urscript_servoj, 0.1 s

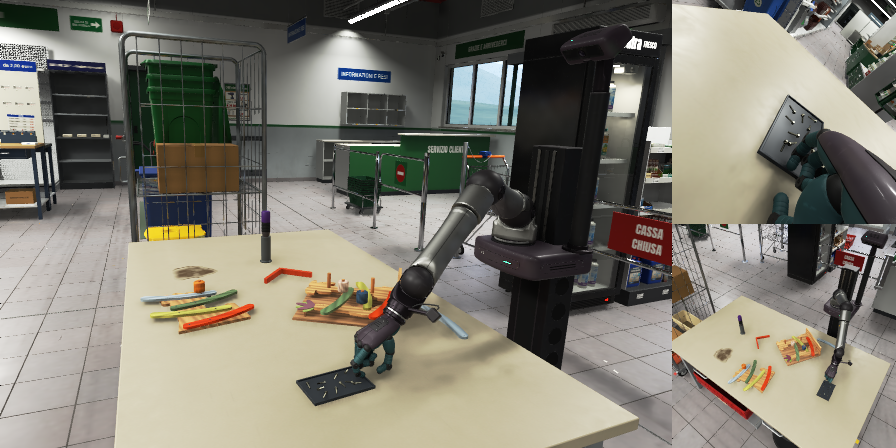R joints -31 72 -9 54 -22 18 44, 735 309 2, 5 2 -100, 99 10 5, 14, tips 18 30 106, 16 76 111, 6 44 74, -10 40 66, -21 39 59. Torso joints 644. Base. Camera 1202 1164 573, -38 -90 -22, -92 39 3
servoj([-0.5407, 1.2599, -0.1617, 0.9394, -0.3809, 0.3161, 0.7688])
rq_move(217)
set_thumb([0.018, 0.030, 0.106])
set_index([0.016, 0.076, 0.111])
set_middle([0.006, 0.044, 0.074])
set_ring([-0.010, 0.040, 0.066])
set_little([-0.021, 0.039, 0.059])
set_torso([0.644])
set_base([0.000, 0.000, 0.0000])

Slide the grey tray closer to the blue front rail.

servoj([-0.6339, 1.1959, -0.2519, 1.1277, -0.3742, 0.2366, 0.8636])
rq_move(255)
set_index([0.018, 0.061, 0.108])
set_middle([0.006, 0.043, 0.074])
set_base([0.000, 0.000, -0.0001])
